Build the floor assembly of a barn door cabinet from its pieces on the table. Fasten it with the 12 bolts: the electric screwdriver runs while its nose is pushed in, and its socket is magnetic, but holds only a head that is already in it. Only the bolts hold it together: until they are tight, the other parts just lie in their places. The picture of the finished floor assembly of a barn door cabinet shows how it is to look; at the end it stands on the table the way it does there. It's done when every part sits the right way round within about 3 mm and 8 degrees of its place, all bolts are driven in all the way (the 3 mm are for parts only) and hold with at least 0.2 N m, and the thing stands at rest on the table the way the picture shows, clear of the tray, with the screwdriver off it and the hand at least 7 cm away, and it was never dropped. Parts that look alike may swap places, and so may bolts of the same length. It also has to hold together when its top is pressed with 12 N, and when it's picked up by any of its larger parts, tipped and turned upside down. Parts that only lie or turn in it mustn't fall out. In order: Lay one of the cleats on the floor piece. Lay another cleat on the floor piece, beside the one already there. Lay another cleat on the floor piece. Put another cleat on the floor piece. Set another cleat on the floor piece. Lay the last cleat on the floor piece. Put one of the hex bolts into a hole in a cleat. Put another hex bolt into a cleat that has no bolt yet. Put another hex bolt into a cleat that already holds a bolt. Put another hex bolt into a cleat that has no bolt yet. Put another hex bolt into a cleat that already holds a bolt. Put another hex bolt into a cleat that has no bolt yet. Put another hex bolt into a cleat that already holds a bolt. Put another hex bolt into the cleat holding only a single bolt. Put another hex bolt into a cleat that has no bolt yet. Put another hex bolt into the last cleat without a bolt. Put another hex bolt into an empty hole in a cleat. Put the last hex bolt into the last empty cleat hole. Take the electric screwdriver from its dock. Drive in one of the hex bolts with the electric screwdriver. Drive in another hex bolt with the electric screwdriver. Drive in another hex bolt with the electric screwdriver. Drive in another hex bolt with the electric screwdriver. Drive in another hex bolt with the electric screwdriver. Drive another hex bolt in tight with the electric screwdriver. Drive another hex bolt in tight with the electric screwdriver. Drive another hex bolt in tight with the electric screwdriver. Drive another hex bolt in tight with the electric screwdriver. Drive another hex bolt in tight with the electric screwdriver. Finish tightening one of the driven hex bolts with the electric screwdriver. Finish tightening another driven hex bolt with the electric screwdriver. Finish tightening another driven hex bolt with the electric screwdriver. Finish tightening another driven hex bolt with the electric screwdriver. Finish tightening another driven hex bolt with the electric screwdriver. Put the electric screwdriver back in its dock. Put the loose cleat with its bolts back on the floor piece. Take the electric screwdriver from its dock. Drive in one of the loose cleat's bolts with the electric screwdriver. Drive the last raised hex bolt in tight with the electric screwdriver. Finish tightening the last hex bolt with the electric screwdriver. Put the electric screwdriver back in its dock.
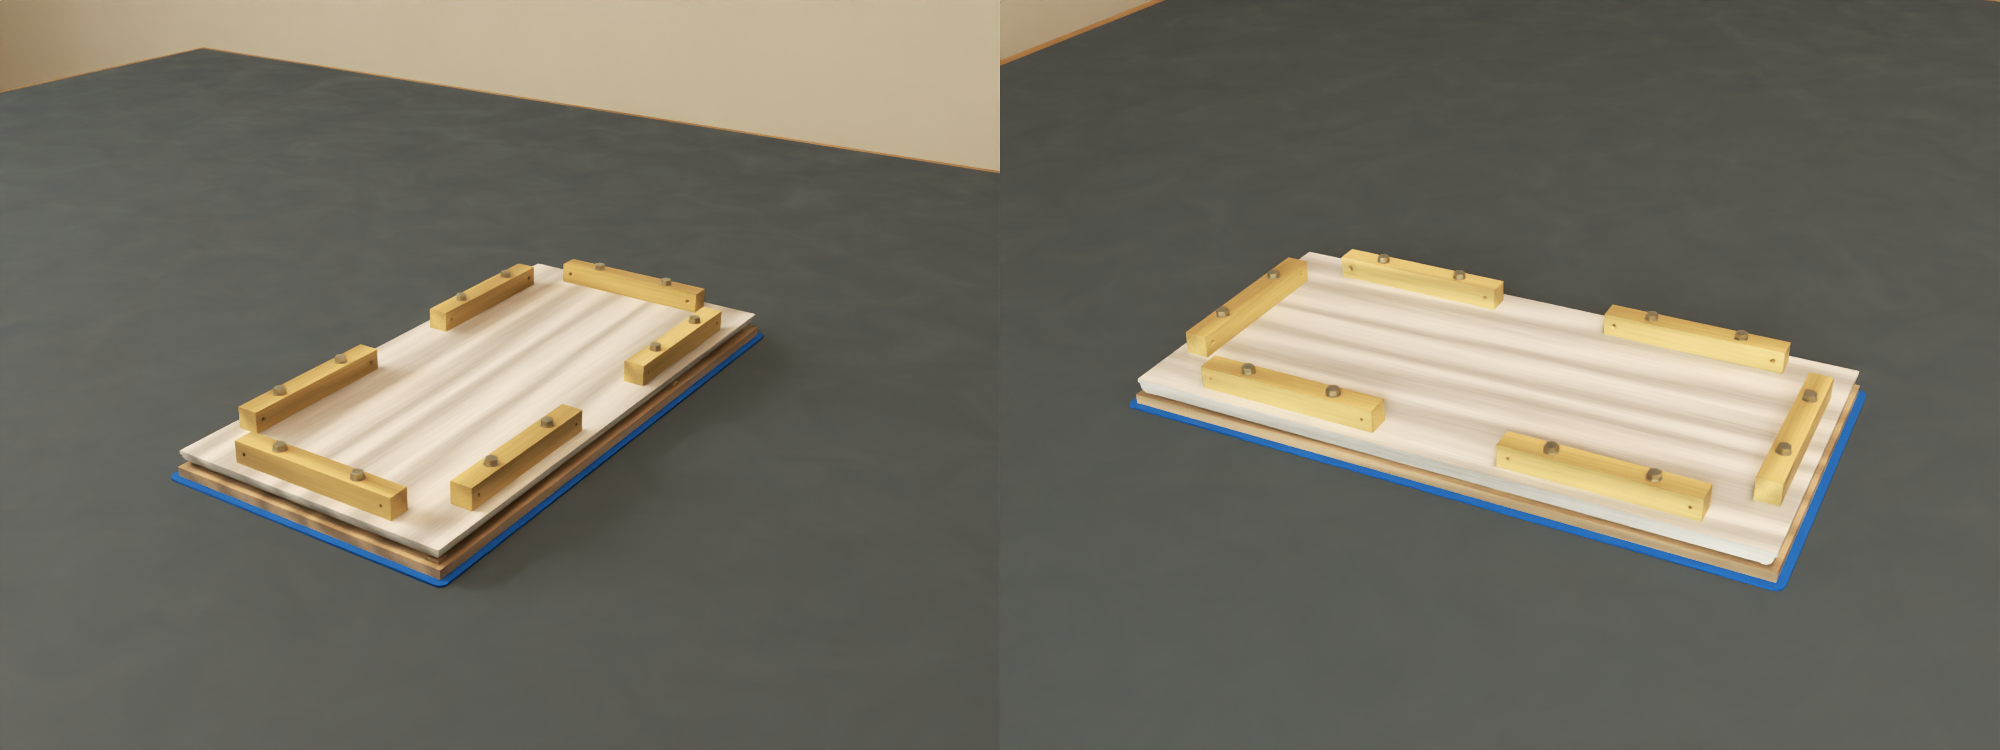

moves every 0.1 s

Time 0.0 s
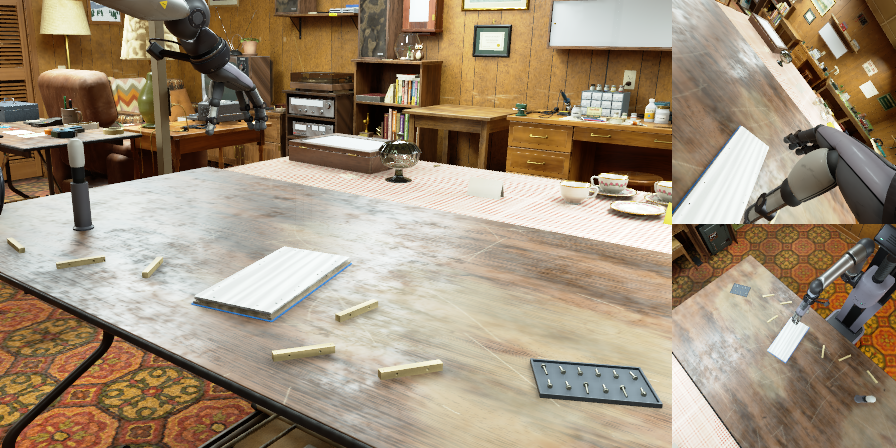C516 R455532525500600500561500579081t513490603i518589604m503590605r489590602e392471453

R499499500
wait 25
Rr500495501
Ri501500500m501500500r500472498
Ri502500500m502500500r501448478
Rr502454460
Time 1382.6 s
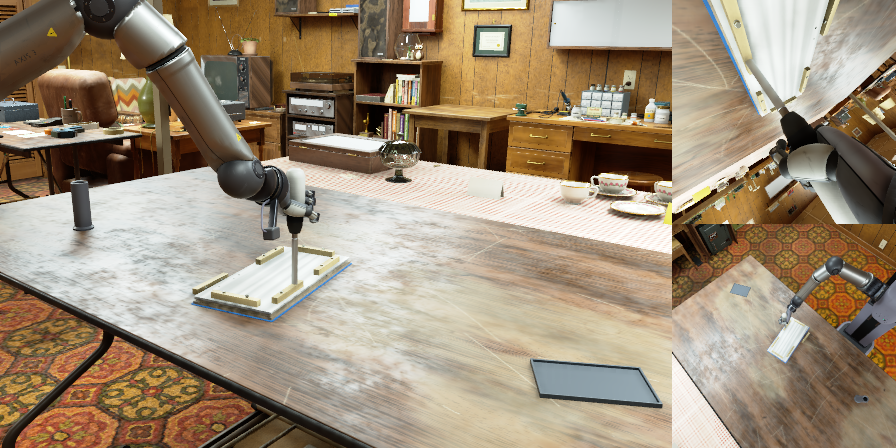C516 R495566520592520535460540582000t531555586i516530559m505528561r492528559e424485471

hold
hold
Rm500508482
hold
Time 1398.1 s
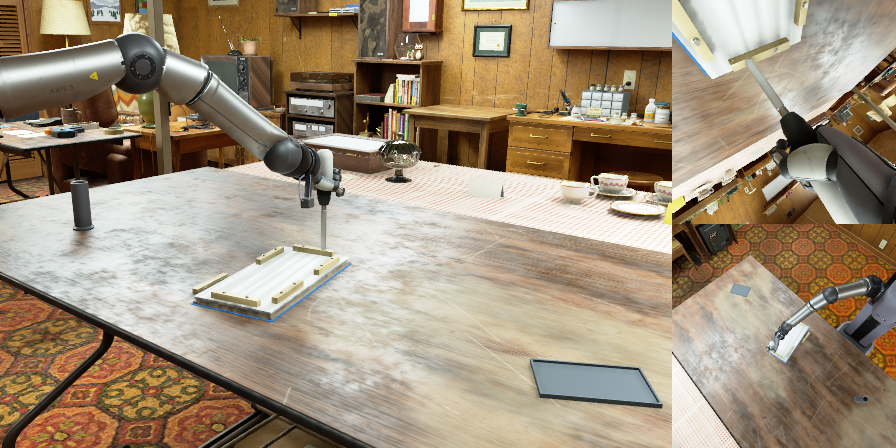C516 R506566569592519535460540583000t531555585i516530559m505528561r492528559e423505502

hold
hold
Rr501507479
hold
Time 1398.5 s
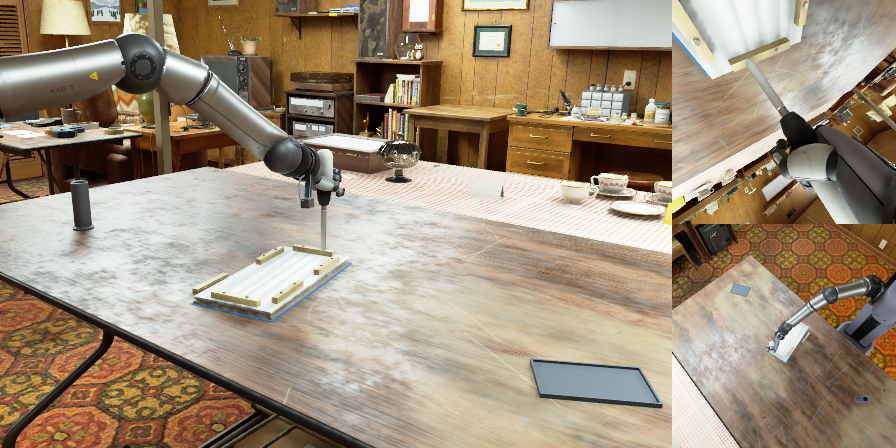C516 R506566569592519535460540583000t531555585i516530559m505528561r492528559e423505502

hold
hold
hold
hold
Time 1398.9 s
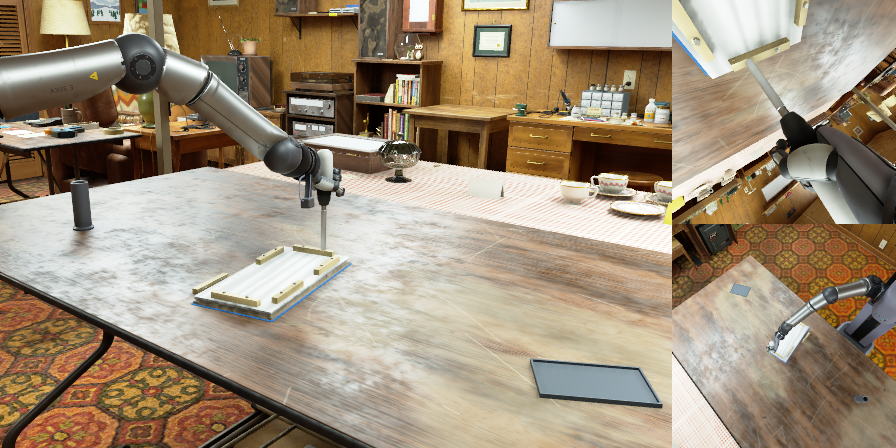C516 R506566569592519535460540583000t531555585i516530559m505528561r492528559e423505502

Rt498507496
hold
hold
hold
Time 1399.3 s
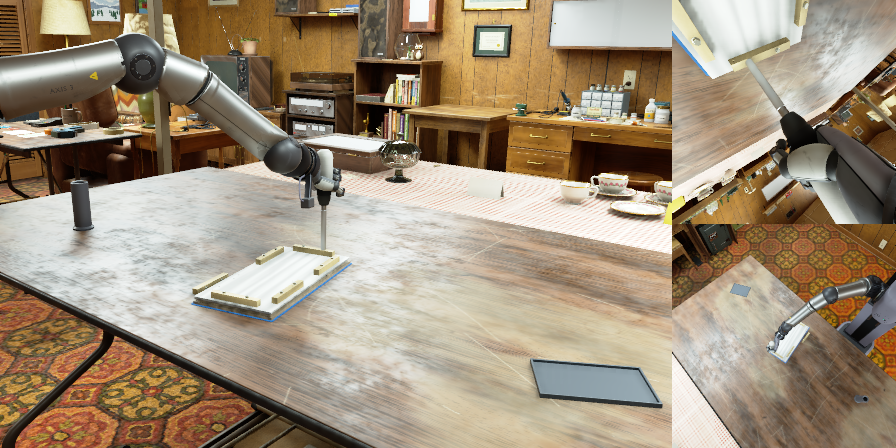C516 R506566569592519535460540583000t531555585i516530559m505528561r492528559e423505502

hold
Rt497507496
hold
hold
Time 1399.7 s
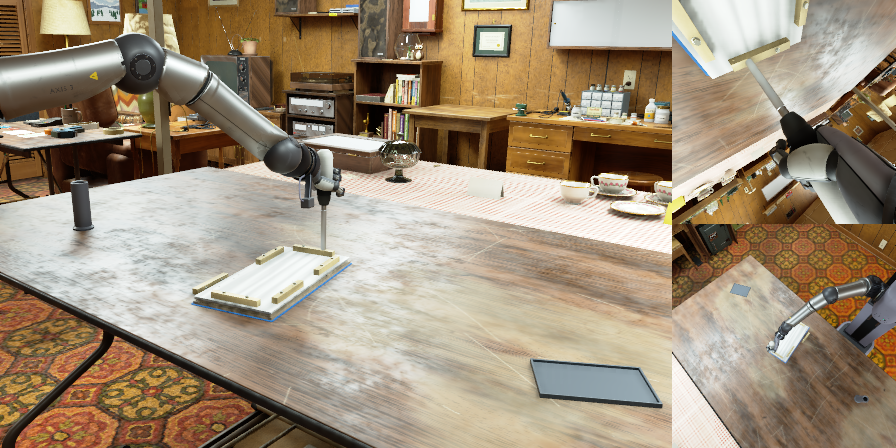C516 R506566569592519535460540583000t531555586i516530559m505528561r492528559e423505502

hold
hold
hold
hold
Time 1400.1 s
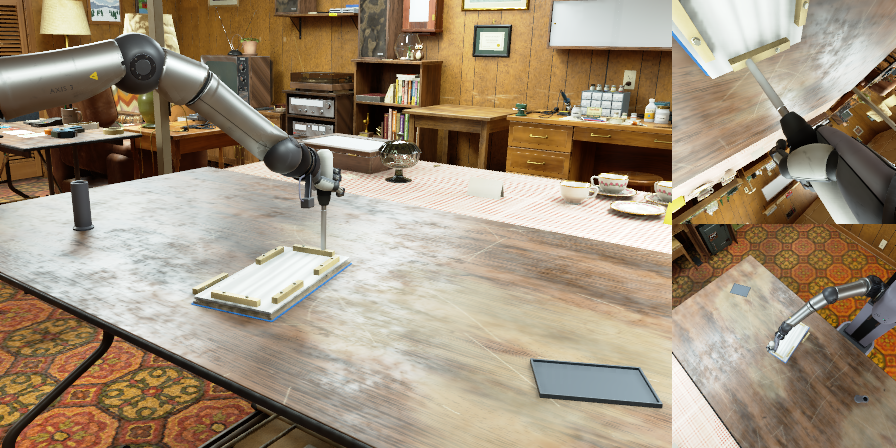C516 R506566569592519535460540583000t531555586i516530559m505528561r492528559e423505502

hold
hold
hold
hold
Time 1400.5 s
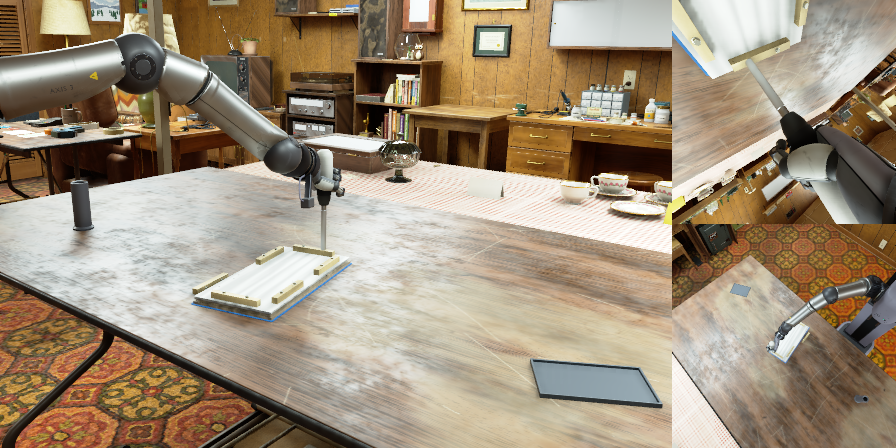C516 R506566569592519535460540583000t531555586i516530559m505528561r492528559e423505502

hold
hold
hold
hold
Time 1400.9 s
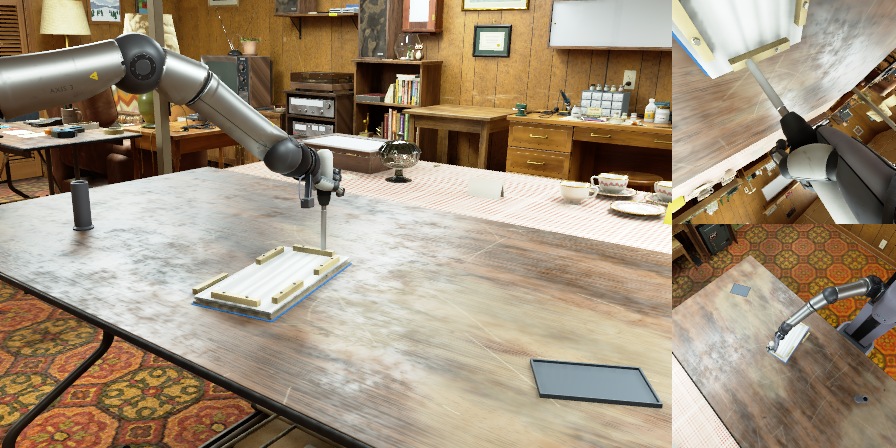C516 R506566569592519535460540583000t531555586i516530559m505528561r492528559e423505502

hold
hold
hold
hold
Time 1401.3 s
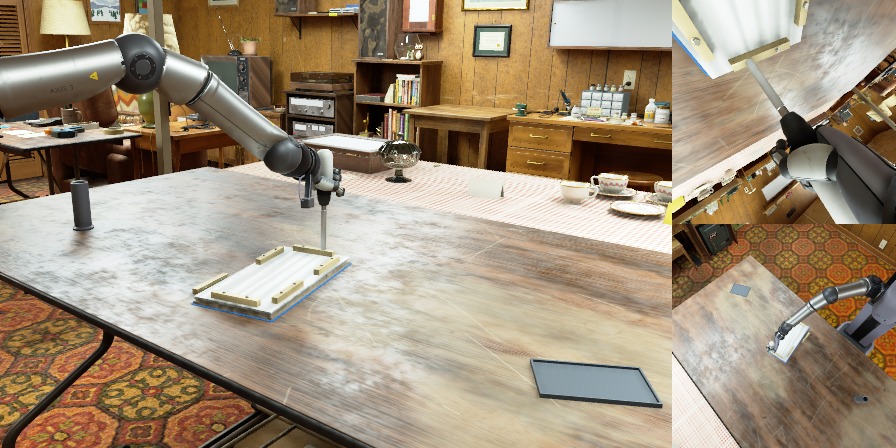C516 R506566569592519535460540583000t531555586i516530559m505528561r492528559e423505502

hold
hold
hold
hold
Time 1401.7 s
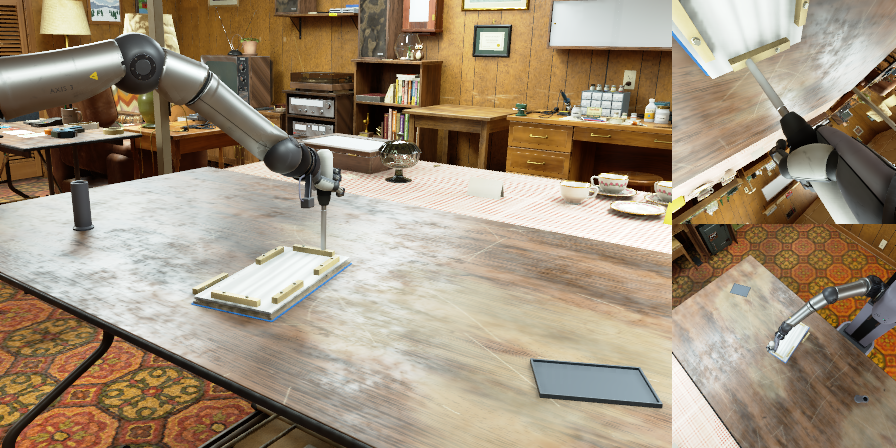C516 R506566569592519535460540583000t531555586i516530559m505528561r492528559e423505502

hold
hold
hold
Rt498507496
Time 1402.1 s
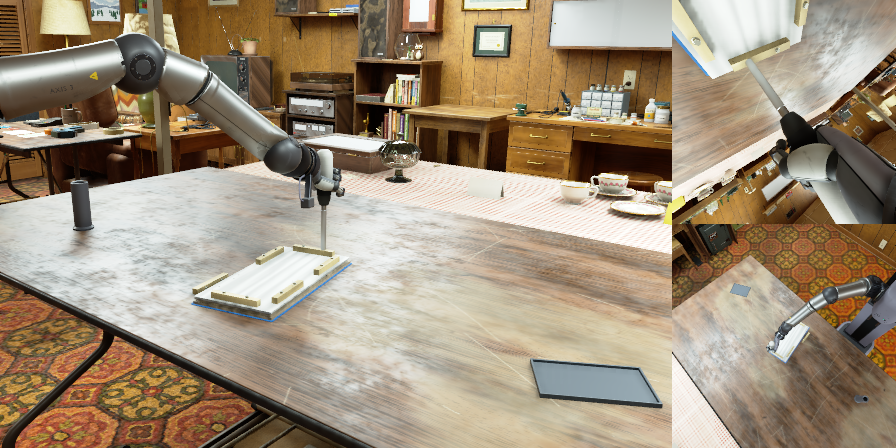C516 R506566569592519535460540583000t531555586i516530559m505528561r492528559e423505502

hold
Rm501508482
hold
hold
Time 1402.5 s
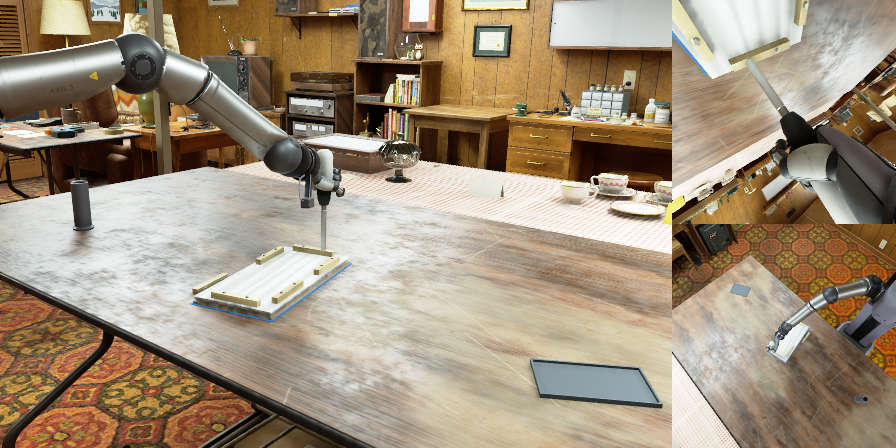C516 R506566569592519535460540583000t531555586i516530559m505528561r492528559e423505502

hold
R498502500
R498499500
R498496500
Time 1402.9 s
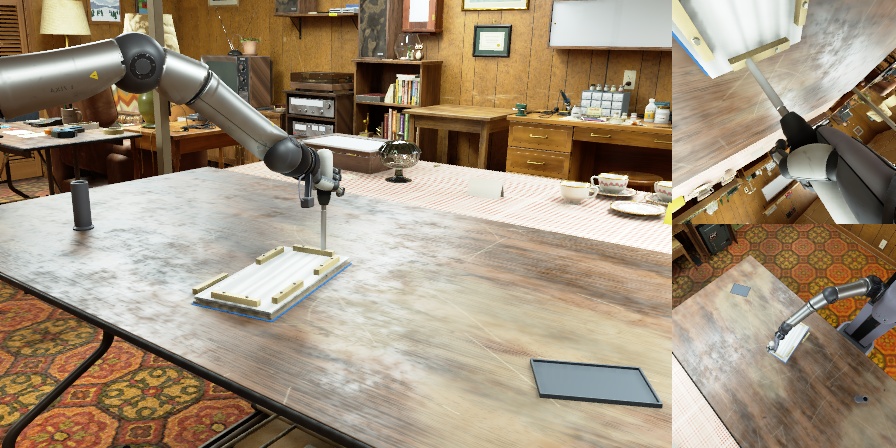C516 R506565569592519535460540583000t531555586i516530559m505528561r492528559e423505502

R498491500
R499483500t497507495m500508482
R499471500
R498456500
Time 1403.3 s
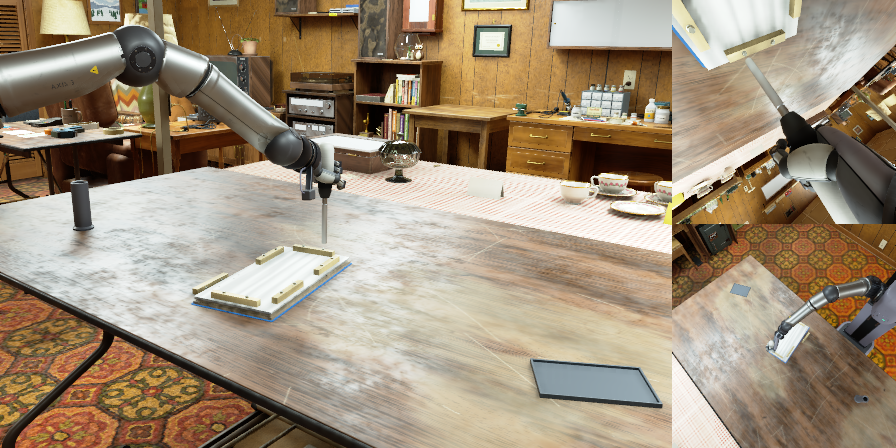C516 R507561569592519535460540583000t531555585i517530559m505528561r492528559e423502501

R497451498e494471490
R498446499
R499448499
R499455500
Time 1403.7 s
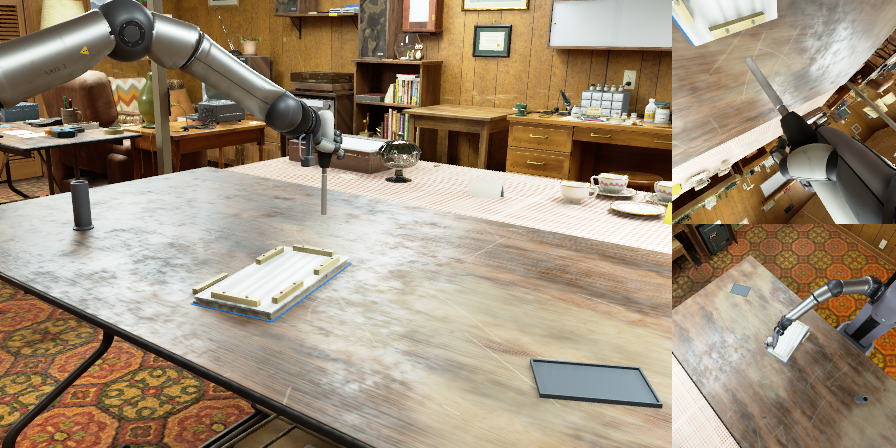C516 R507545569592519535460539583000t531555585i517530559m505528561r492528559e420493498

R498467500
R498481500
hold
R499496499
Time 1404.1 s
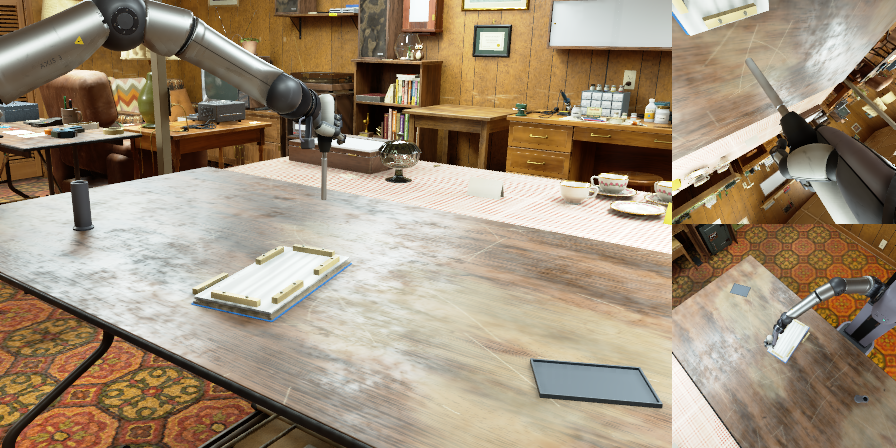C516 R507539569592519535460539583000t531555585i517530559m505528561r492528559e418489498

hold
hold
hold
B500502500
Ri501508487 B499509500
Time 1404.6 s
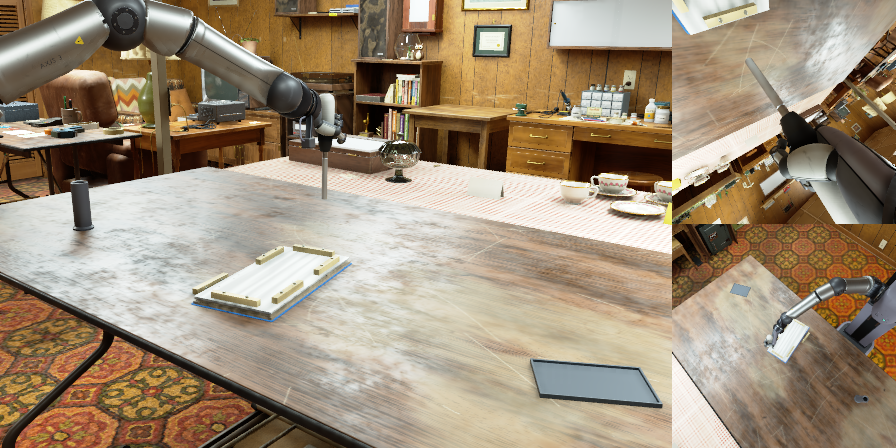C516 R507539569592519535460539583000t531555585i517530559m505528561r492528559e418489499

B499521500
R495497501 B498534500
B497546500
B496555500
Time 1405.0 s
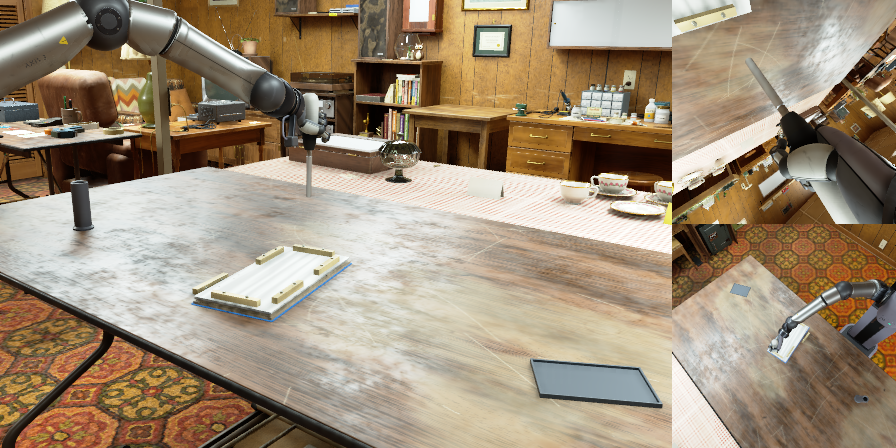C516 R496539576592519535460539583000t531555585i517530559m505528561r492528559e408489505

B496562500
B496566500
B495567500
B495566500
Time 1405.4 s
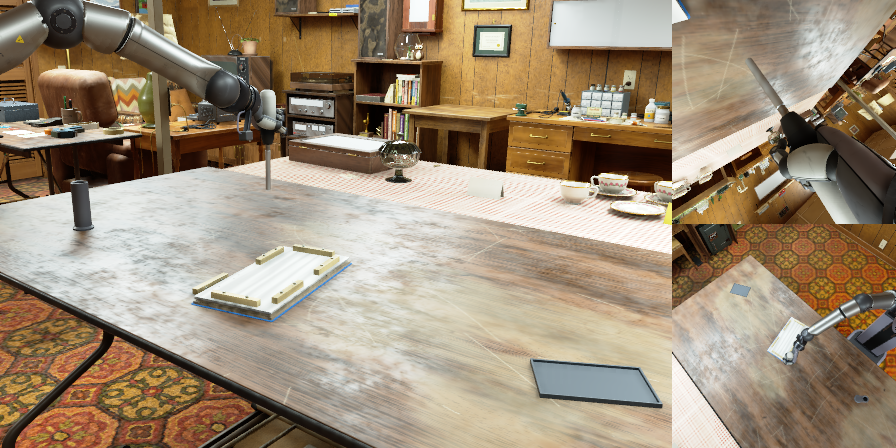C516 R474539591592519535460540583000t531555585i517530559m505528561r492528559e385489520

B496562500
Rr500507479 B497556500
B497547500
B497536500
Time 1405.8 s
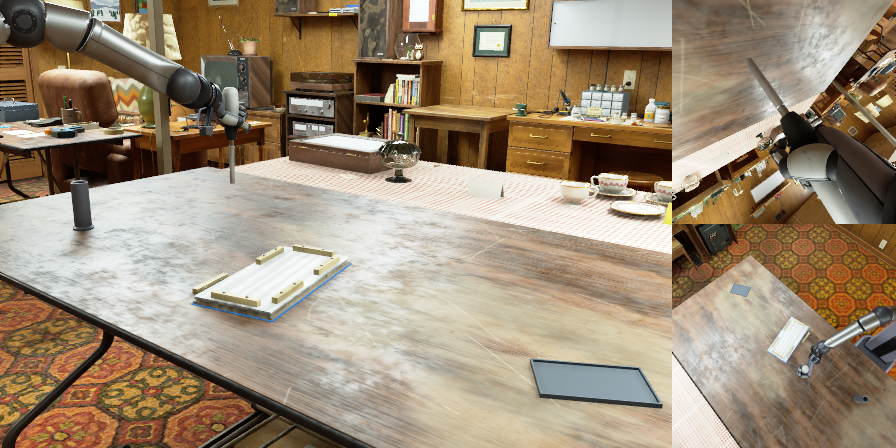C516 R454539604592519535461540583000t531555585i517530559m505528561r492528559e366489533

Rt498506497 B498523500
Ri500508486 B499511500
hold
hold
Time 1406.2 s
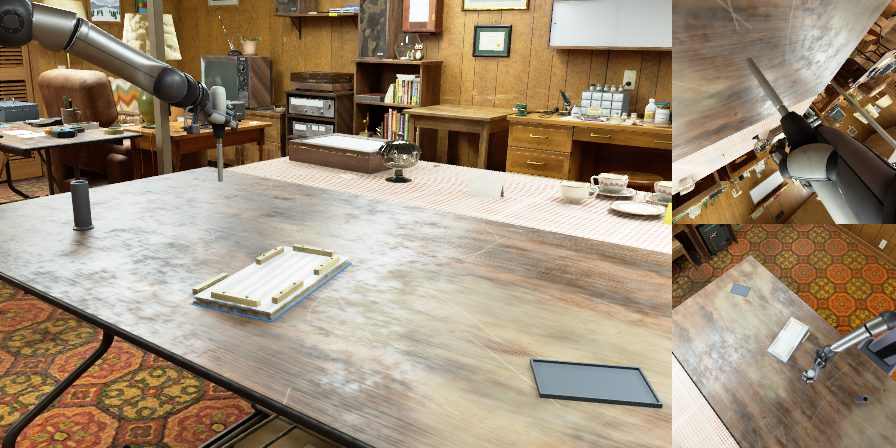C516 R448539607592519535461540583000t531555585i517530559m505528561r492528559e360489536

hold
hold
hold
hold
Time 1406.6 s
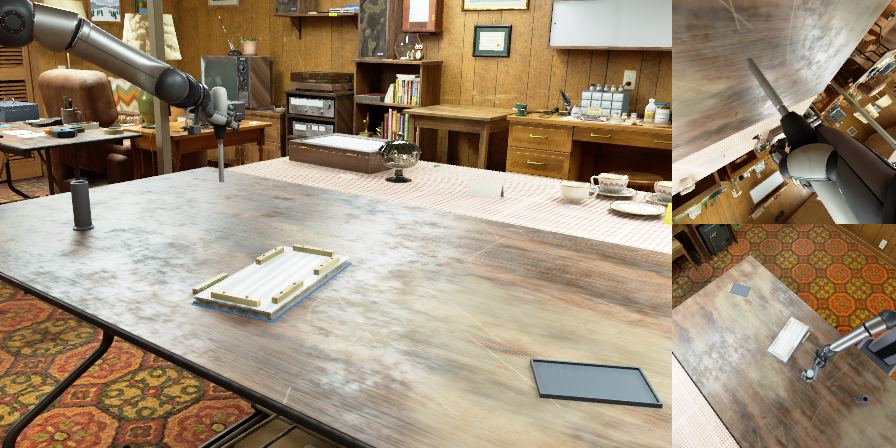C516 R449539607592519535461539583000t531555586i517530559m505528561r492528559e360489536

Rt497507496r499506479
hold
hold
Rm500508482
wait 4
R495497498501500498500
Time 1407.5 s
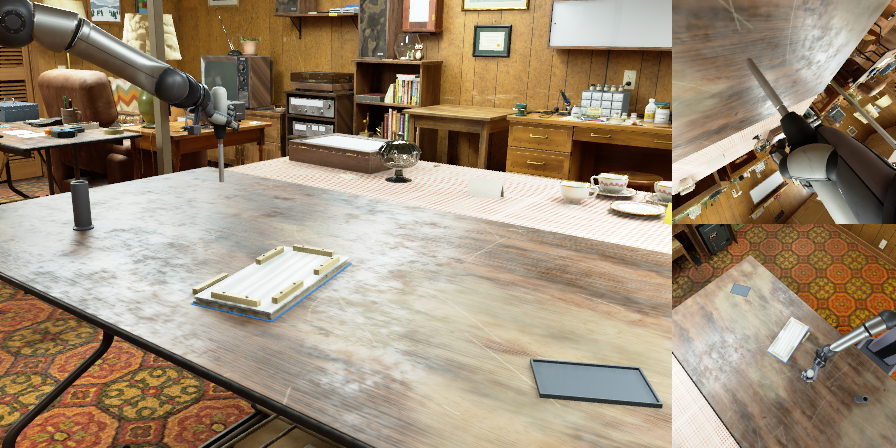C516 R449539607592519535460539583000t531555586i516530559m504528561r492528559e360489536

R489495497502500495500
R477494496504499491500
R467493495505499488500
R457494494506500486500
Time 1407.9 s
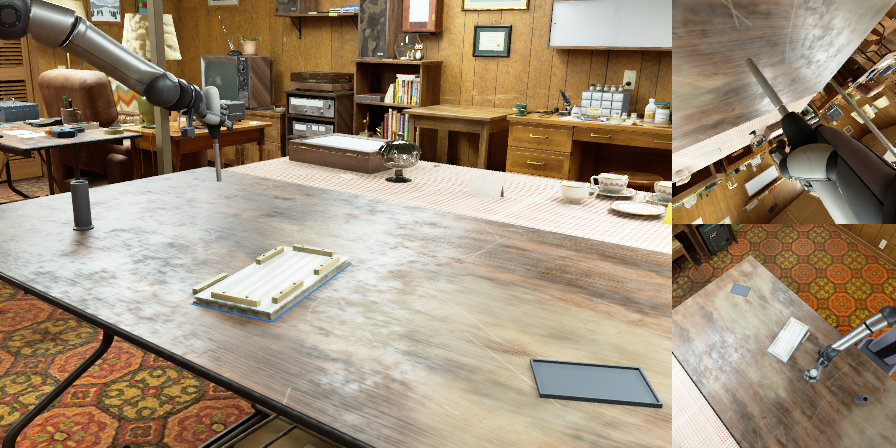C516 R444538606593511536462539584000t531555586i516530559m504528561r492528559e360485532

R446494494507501483500e469470514
R437495494507501482500
R431495495507502483500
R427496496506502485500
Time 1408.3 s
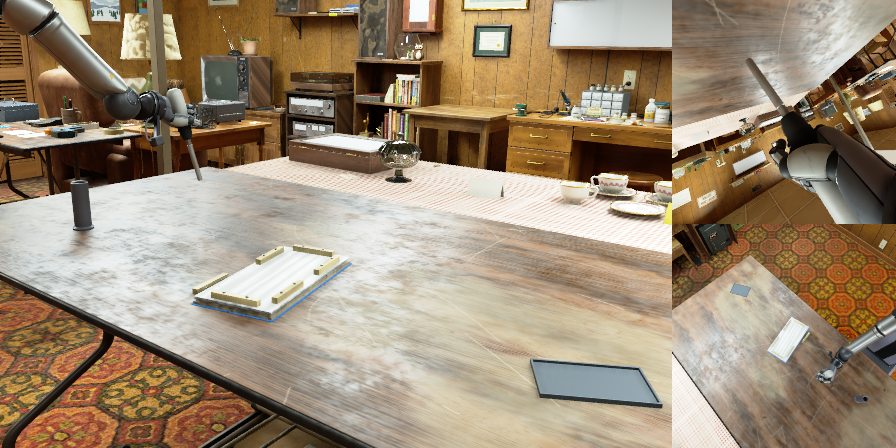C516 R426536605593492537469539587000t531555586i516530559m504528561r492528559e349476538

R424496498505502487500t497506496r500507479e458482521
R423496500504501490500
R424496502503500493500
R425496504502500495500
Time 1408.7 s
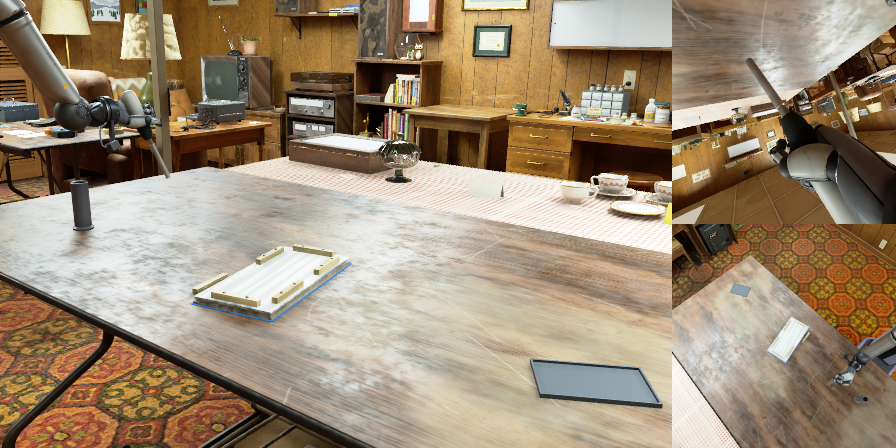C516 R403535605591479535475538589000t531555585i516530559m504528561r492528559e336470544

R427498507e458489512
R428499510500500500500
R431500512499500503500e471489500
R433500513497500506500e477488495
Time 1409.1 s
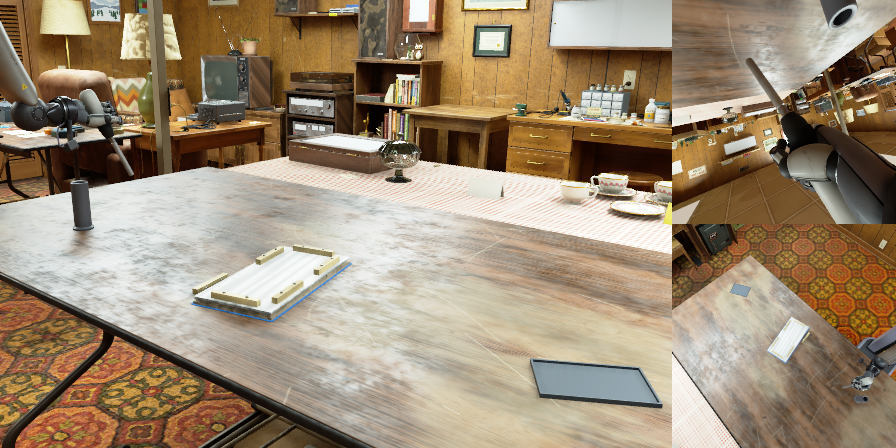C516 R381534608591477534476538589000t531555585i516530559m504528561r492528559e323467547

R437500513496500509500m501508482
R443500514495499511500e487488488
R451500515493499515500e496489484
R461501517492499518500t497505497
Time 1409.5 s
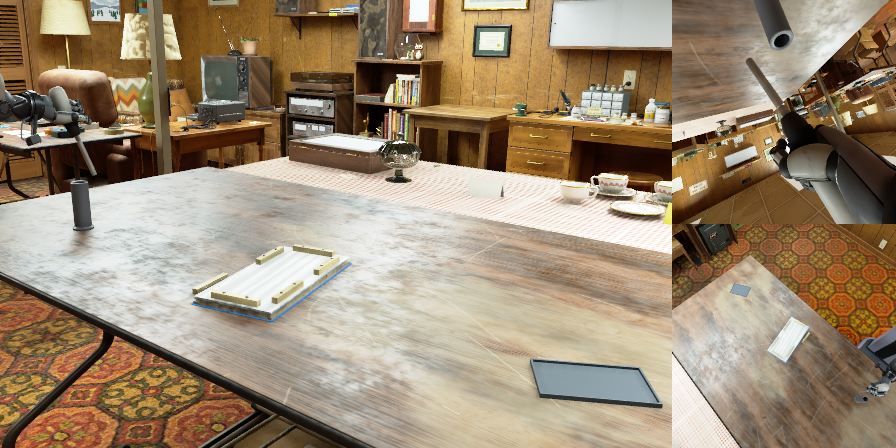C516 R363535612593488535472539588000t531555585i516530559m505528561r492528559e319463544

R474503517491500521500
R484504516491500521500m500508482
R493505513493499518500e510498490
R498504508495499513500
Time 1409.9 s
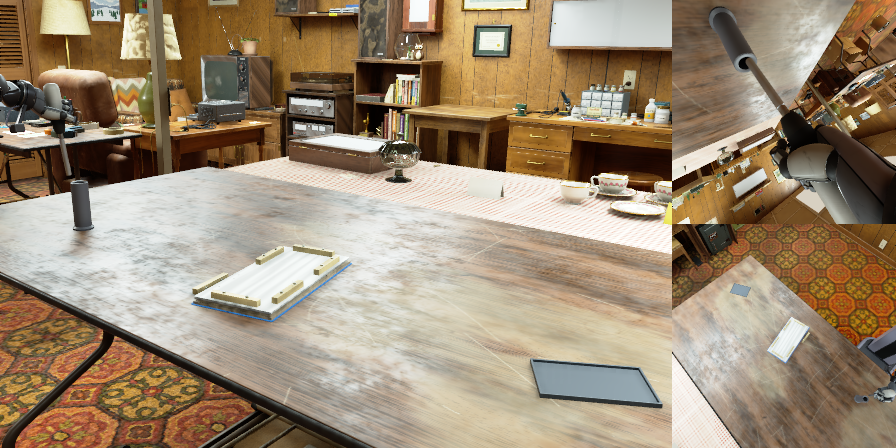C516 R356537617593511535464540584000t531555585i516530559m505528561r492528559e319460540

R500502504497499508500
hold
hold
R499499500
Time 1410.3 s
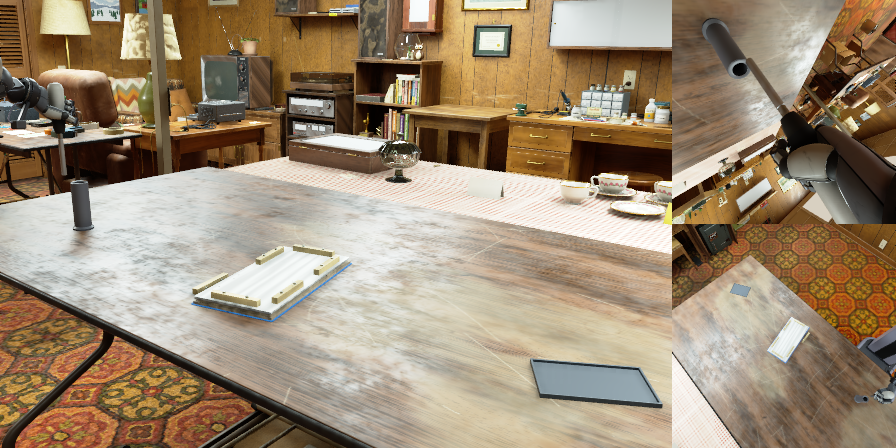C516 R356538618592518535460539583000t531555585i516530559m505528561r492528559e321460539

hold
Rt498505497
hold
hold
hold
hold
hold
Rr501507479
Ri501507486
hold
hold
Rt498505498
hold
Rr500507479
hold
hold
hold
hold
hold
Rt497505496i500508486
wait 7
Rt498504498m499508482
hold
hold
Ri500508487m500508482
hold
hold
hold
R502500502
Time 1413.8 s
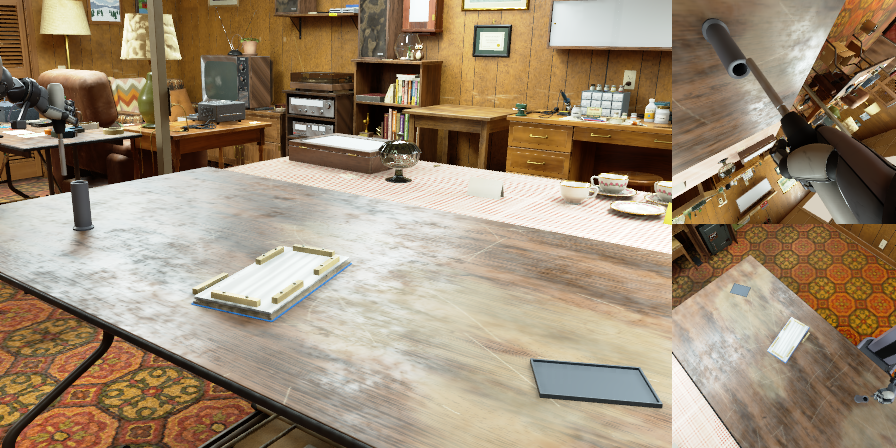C516 R356538618592518535460539583000t531555585i516530559m504528561r492528559e321460539

R506500505
R512503510
R516505514m501508482e513510509
R515510513
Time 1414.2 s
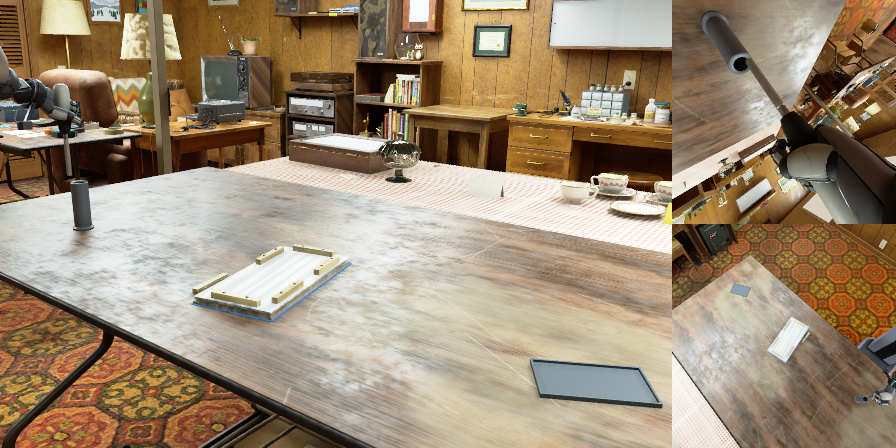C516 R359539621592519535460539583000t531555585i516530559m504528561r492528559e323462540

R510515509
R505522504
R501528501
R499534500e514521520
